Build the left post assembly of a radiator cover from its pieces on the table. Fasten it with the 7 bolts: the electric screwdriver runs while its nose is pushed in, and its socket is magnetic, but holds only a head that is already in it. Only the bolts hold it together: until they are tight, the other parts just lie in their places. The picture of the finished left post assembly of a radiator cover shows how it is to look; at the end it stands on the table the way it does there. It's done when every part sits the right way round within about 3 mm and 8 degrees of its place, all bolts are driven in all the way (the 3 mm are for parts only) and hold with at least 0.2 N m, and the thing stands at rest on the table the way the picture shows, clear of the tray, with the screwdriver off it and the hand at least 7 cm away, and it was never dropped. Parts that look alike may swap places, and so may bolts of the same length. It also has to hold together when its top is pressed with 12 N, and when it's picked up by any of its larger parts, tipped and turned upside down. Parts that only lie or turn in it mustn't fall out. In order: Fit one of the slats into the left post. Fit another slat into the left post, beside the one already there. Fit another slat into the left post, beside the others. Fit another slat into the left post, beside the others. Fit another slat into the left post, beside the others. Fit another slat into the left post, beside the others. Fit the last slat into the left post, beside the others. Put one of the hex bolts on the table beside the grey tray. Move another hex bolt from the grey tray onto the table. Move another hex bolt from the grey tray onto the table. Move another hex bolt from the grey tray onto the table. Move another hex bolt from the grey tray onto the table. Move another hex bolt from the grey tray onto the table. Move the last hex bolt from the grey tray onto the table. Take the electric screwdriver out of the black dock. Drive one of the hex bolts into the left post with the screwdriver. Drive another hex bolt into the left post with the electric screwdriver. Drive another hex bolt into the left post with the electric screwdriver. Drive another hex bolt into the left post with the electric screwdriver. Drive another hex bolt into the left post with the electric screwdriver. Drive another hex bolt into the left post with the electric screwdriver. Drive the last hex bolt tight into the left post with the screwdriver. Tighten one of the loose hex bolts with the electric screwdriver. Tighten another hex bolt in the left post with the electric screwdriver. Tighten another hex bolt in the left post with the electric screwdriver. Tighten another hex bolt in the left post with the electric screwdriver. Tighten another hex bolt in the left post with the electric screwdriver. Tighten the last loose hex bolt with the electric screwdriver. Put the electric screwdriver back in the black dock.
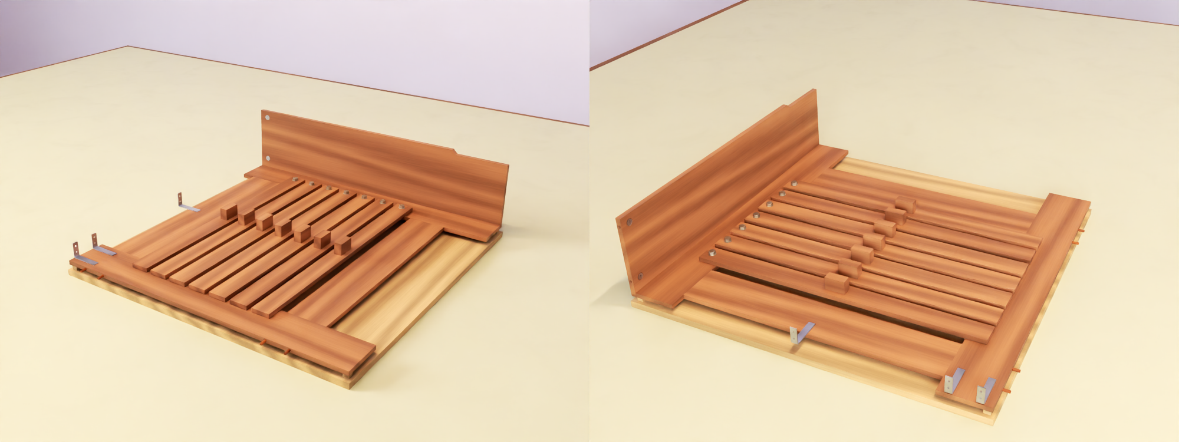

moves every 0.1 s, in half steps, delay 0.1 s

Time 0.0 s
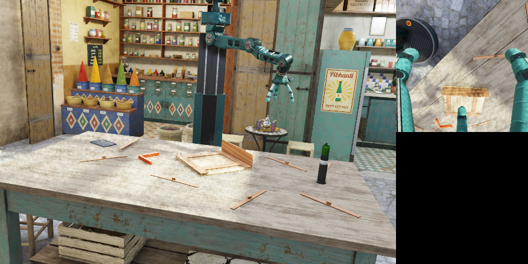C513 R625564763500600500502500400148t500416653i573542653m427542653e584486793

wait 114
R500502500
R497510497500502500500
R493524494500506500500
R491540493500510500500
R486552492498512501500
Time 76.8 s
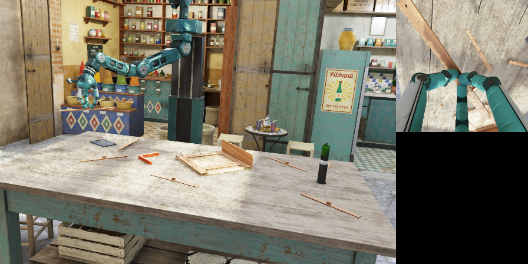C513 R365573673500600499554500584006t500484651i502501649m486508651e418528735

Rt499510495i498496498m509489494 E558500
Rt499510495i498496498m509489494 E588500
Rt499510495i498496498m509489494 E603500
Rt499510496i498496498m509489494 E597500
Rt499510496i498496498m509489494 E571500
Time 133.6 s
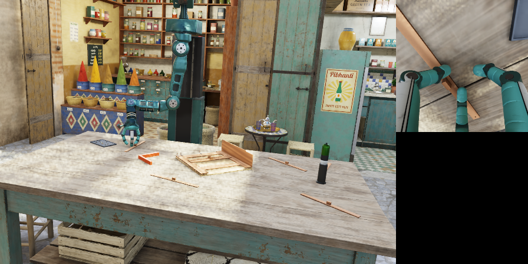C513 R402645767499600501475499597043t500470653i526515653m474515653e464581792

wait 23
Rt500501500i498499500m502499500
R502488498i498499499m503498499
R504472498t500510497i487493495m513492495
R510468497t500521491i475485486m525485486
R518472497500502500500t500527486i468482479m532482479
R522482494t500494504i508505505m491505505
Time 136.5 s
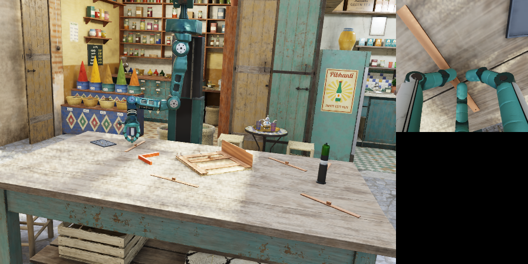C513 R404640766499600501475499597005t500486647i508505644m492505645e465581793

R522492492498502500500t500485508
R516498493t500485507
R506500498
Rt500499500
hold
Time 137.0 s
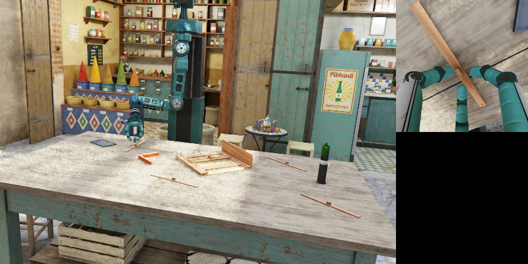C513 R408638765499600500476500597033t500475652i521512652m478512653e469582793

Rt500499500
hold
hold
hold
Rt500501500
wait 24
R500508498
R500516498
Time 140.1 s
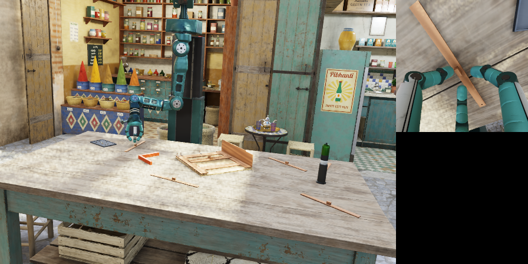C513 R407639765499600500476500597034t500475652i522513653m478513653e469582793

R502522500
R502522500
R502520500
R502514498t500501500i499499500m502499500
R500510500t500505500i495497500m505497500
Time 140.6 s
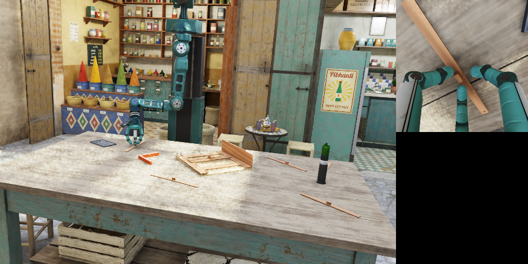C513 R408644764499600500476500597033t500475652i522512653m478513653e469582793

R500508500
Rt500505500i495497500m505497500
R500502500t500505500i495497500m505497500
Rt500505500i495497500m505497500
Rt500499500i495497500m505497500
